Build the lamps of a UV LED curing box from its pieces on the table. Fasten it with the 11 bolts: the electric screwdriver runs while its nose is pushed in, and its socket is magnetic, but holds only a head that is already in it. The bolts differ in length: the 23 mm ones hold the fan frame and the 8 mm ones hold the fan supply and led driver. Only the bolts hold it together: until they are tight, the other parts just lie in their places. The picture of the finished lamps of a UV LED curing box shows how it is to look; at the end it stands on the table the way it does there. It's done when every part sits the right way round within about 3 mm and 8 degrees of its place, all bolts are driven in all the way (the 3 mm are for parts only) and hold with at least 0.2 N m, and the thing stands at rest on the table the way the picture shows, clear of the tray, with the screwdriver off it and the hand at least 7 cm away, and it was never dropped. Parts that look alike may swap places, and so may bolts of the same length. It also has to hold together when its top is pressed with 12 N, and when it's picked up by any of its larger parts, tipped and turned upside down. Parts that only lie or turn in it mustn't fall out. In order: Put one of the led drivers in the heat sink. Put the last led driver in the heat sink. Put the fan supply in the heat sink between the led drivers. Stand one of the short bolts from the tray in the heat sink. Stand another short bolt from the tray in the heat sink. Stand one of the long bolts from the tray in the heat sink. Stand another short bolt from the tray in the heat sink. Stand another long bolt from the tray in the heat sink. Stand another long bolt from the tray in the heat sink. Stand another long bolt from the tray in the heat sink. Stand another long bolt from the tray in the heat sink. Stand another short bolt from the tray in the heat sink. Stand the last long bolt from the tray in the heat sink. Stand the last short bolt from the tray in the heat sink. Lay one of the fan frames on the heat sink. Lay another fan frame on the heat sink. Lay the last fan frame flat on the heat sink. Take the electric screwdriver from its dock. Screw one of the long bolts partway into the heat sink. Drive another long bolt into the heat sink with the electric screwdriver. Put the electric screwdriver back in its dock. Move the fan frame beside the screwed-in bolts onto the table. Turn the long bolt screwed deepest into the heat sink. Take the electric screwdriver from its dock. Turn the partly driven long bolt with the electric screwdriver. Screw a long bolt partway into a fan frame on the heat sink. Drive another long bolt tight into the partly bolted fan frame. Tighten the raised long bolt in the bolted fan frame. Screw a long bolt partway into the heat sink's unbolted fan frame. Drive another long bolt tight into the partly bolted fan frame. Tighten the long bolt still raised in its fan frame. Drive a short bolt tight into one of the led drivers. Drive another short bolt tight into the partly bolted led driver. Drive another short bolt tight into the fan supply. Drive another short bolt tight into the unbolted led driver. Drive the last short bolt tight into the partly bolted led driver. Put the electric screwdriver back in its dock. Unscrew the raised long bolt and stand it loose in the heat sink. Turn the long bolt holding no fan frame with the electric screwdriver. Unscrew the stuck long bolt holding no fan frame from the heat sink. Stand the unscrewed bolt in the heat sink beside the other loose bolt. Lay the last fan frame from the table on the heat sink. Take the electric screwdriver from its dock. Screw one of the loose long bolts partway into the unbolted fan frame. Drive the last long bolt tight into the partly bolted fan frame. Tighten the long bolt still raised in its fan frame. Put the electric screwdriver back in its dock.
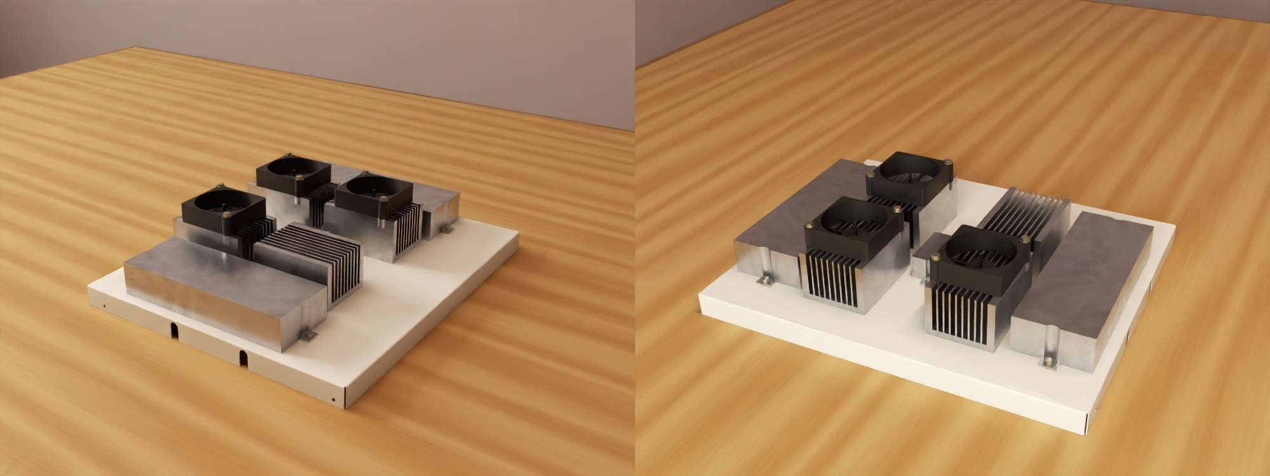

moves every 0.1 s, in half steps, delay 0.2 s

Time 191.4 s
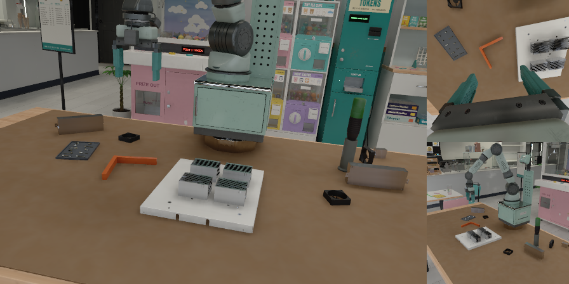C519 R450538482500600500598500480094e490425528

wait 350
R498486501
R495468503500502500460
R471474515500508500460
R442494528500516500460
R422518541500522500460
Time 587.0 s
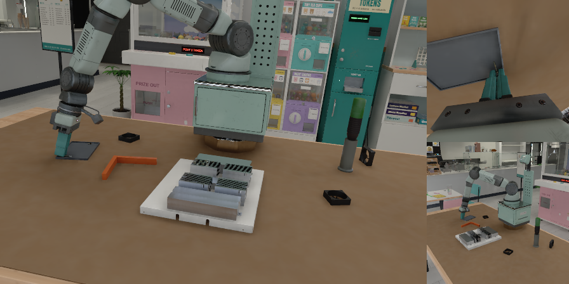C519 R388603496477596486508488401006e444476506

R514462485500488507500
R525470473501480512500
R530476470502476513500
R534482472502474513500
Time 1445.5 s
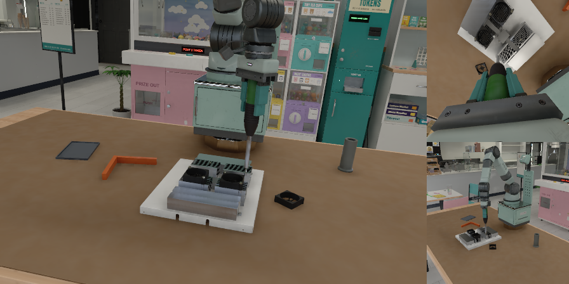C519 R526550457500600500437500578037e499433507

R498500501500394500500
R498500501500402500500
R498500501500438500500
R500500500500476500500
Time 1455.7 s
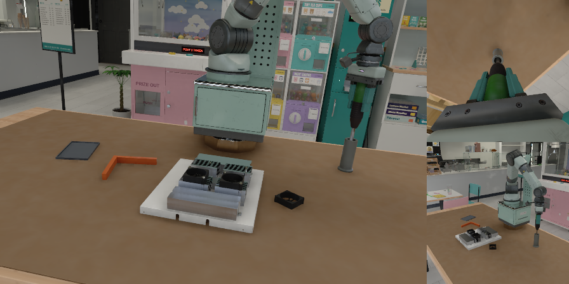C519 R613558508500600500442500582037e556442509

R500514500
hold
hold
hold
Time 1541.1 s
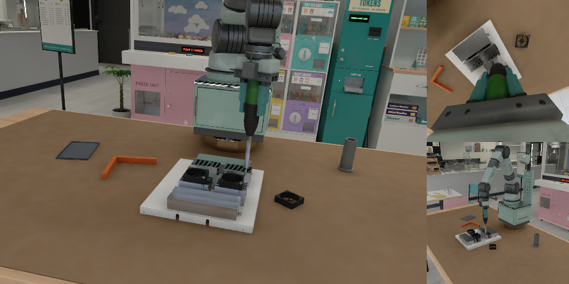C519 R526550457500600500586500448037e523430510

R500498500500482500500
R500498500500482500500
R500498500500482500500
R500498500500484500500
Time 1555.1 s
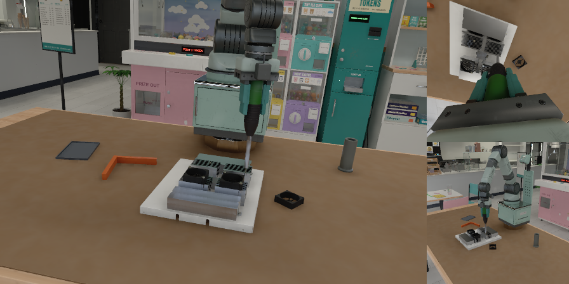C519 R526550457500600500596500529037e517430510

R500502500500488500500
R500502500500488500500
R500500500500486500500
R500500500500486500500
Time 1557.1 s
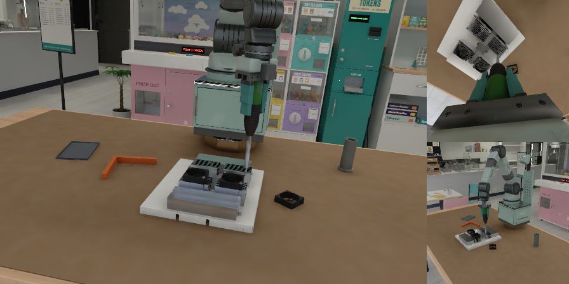C519 R526550457500600500574500567037e513430509

R500502500500488500500
R500500500500488500500
R500500500500486500500
R500502500500486500500
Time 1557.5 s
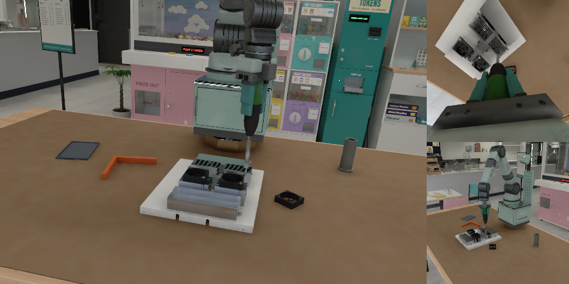C519 R526550457500600500568500573037e513430509

R500502500500488500500
R500500500500488500500
R500500500500488500500
R500502500500488500500
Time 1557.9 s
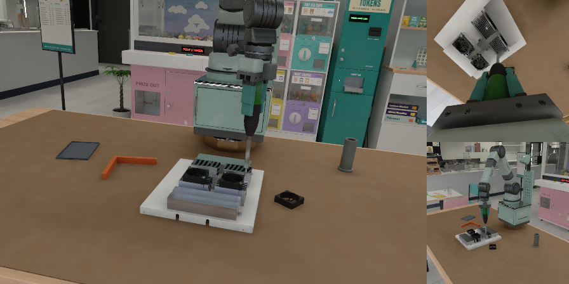C519 R526550457500600500561500579037e512430509

R500502500500488500500
R500500500500486500500
R500500500500488500500
R500500500500488500500
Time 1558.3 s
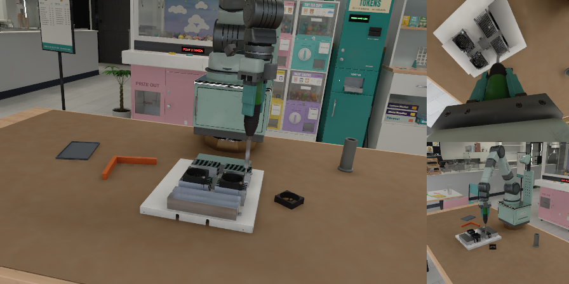C519 R526550457500600500553500584037e511430509

R500502500500488500500
R500502500500486500500
R500500500500486500500
R500500500500488500500
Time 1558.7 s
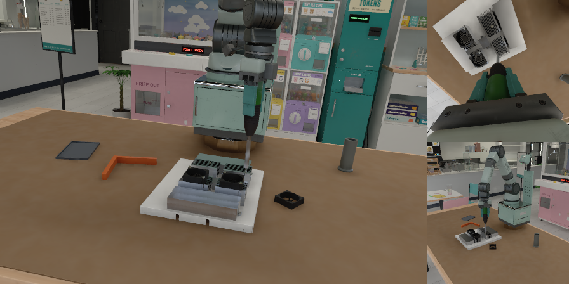C519 R526550457500600500546500589037e511430509

R500502500500488500500
R500502500500488500500
R500500500500488500500
R500500500500488500500
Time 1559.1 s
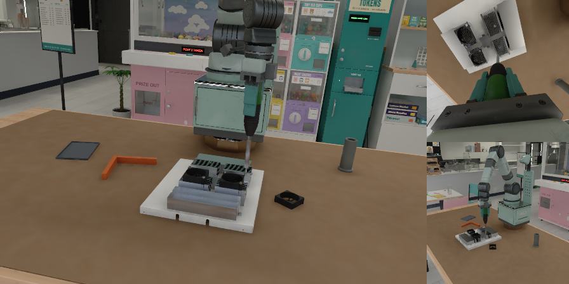C519 R526550457500600500538500593037e510431509

R500500500500488500500
R500500500500486500500
R500502500500488500500
R500502500500488500500
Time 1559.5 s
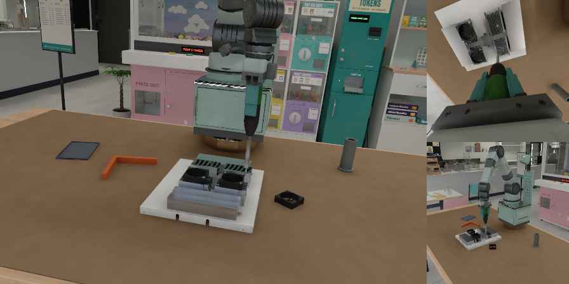C519 R526550457500600500529500596037e509431509

R500500500500488500500
R500500500500486500500
R500500500500486500500
R500502500500488500500
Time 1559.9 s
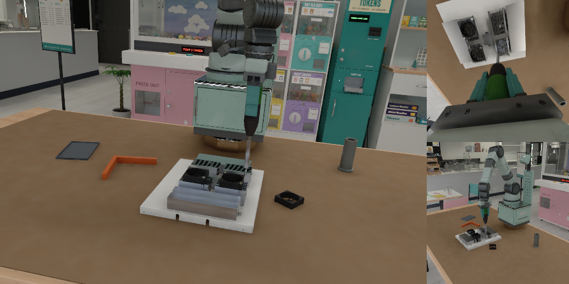C519 R526550457500600500520500598037e509431508

R500502500500488500500
R500500500500488500500
R500500500500488500500
R500500500500488500500
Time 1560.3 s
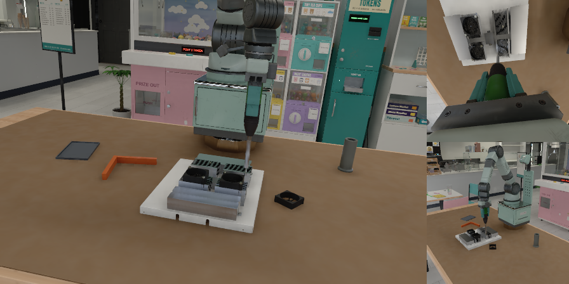C519 R526550457500600500512500599037e508431508

R500502500500488500500
R500500500500488500500
R500500500500486500500
R500502500500486500500
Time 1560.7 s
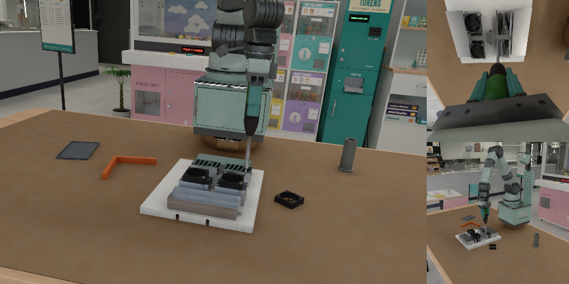C519 R526550457500600500503500600037e507431508

R500502500500486500500
R500500500500488500500
R500500500500488500500
R500502500500488500500
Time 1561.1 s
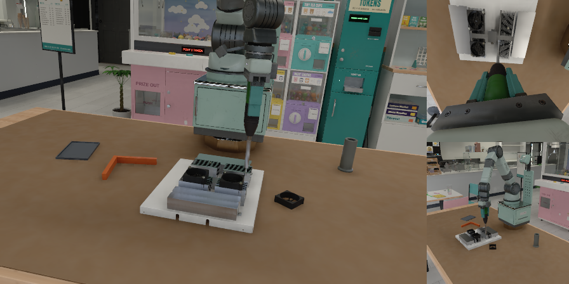C519 R526550457500600500493500600037e506431508

R500502500500488500500
R500500500500488500500
R500500500500488500500
R500502500500486500500
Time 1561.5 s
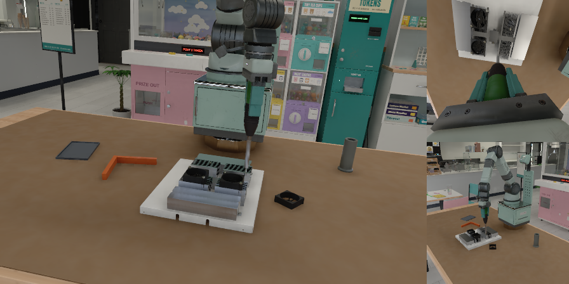C519 R526550457500600500485500599037e506431508

R500502500500486500500
R500500500500488500500
R500500500500488500500
R500500500500488500500
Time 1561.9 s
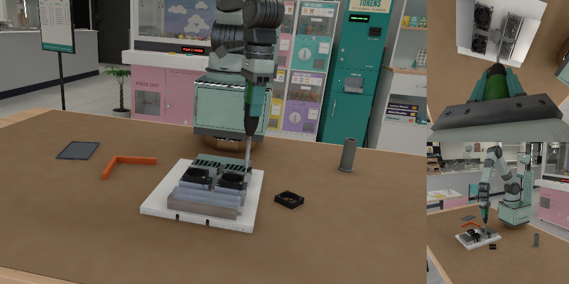C519 R526550457500600500476500597037e505431508

R500502500500488500500
R500502500500488500500
R500500500500486500500
R500500500500486500500
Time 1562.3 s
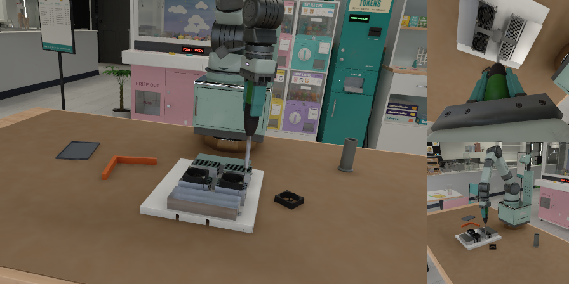C519 R526550457500600500468500595037e504432508

R500500500500488500500
R500502500500492500500
hold
hold
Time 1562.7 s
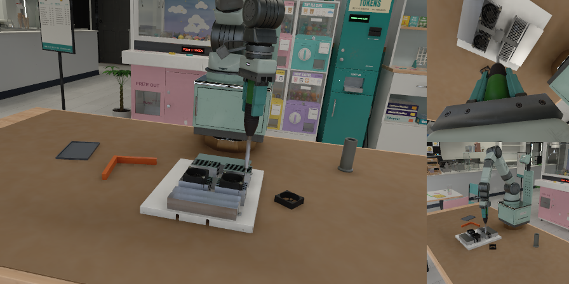C519 R526550457500600500460500592037e504432508

R500500500
Re488504496
hold
R500500500500496500500
R500500500500490500500
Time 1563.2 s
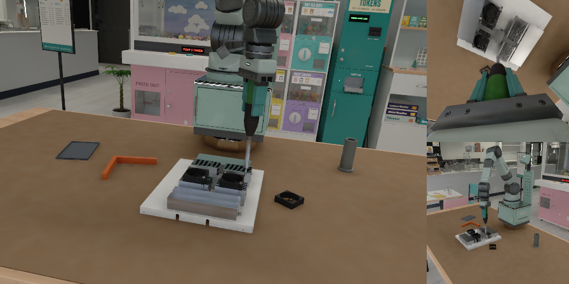C519 R526550456500600500460500591037e502432507

R500500500500486500500
R500500500500486500500
R500500500500488500500
R500502500500488500500
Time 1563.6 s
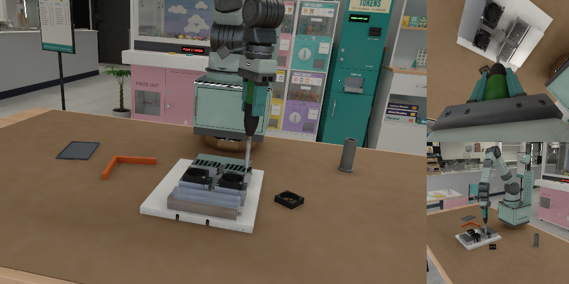C519 R526550456500600500453500588037e501432507

R500500500500488500500
R500500500500488500500
R500502500500488500500
R500502500500486500500
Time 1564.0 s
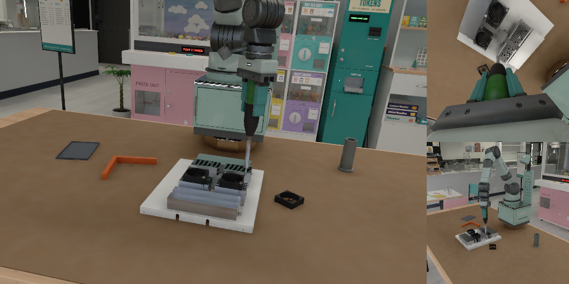C519 R526550457500600500446500584037e500432507

R500502500500486500500
R500504500500488500500
R500500500500488500500
R500500500500488500500
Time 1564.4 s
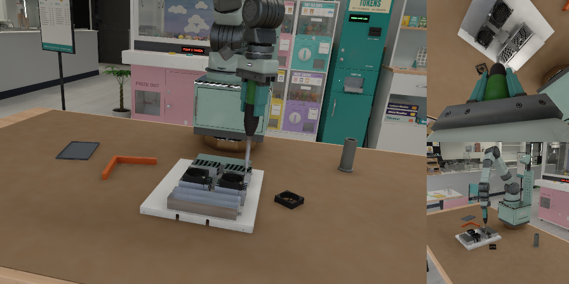C519 R526550456500600500438500579037e500433507

R500500500500488500500
R500500500500488500500
R500502500500488500500
R500500500500486500500
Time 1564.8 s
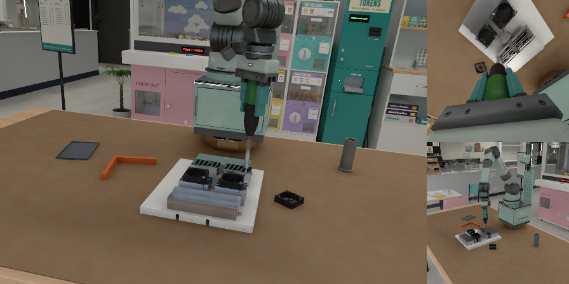C519 R526550456500600500432500573037e499433507

R500500500500486500500
R500500500500488500500
R500502500500488500500
R500502500500488500500
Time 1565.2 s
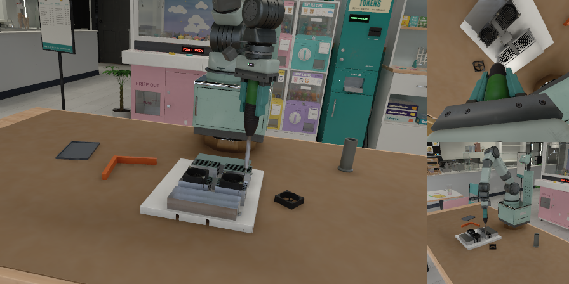C519 R526550456500600500425500566037e498433507

R500500500500486500500
R500500500500488500500
R500500500500488500500
R500502500500488500500
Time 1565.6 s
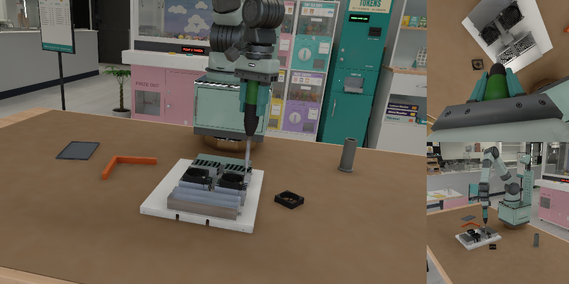C519 R526550456500600500419500559037e497434507

R500502500500488500500
R500500500500488500500
R498500501500486500500
R500502500500486500500
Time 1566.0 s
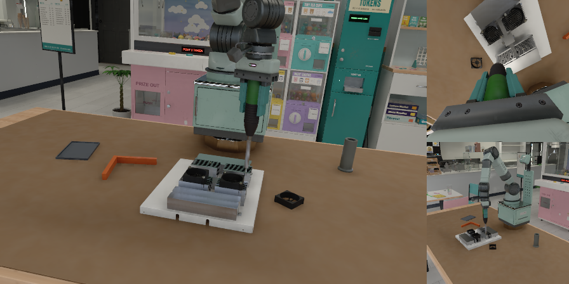C519 R526550456500600500415500552037e496434506

R500502500500488500500
R500500500500488500500
R500500500500488500500
R500502500500488500500
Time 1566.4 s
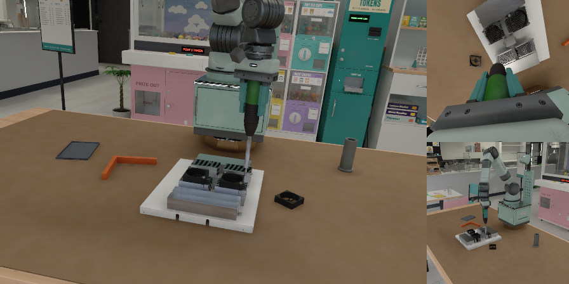C519 R526550456500600500410500544037e495434506

R500500500500488500500
R500500500500486500500
R500500500500486500500
R500502500500488500500
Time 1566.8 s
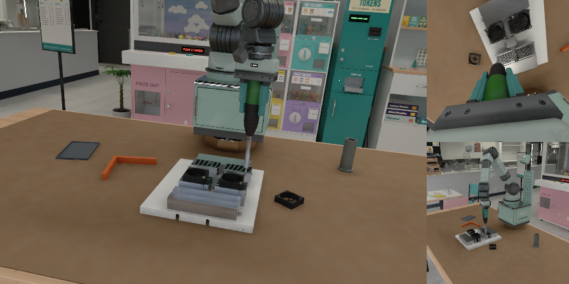C519 R526550456500600500407500536037e494434506

R500502500500488500500
R500500500500488500500
R500500500500488500500
R500500500500488500500
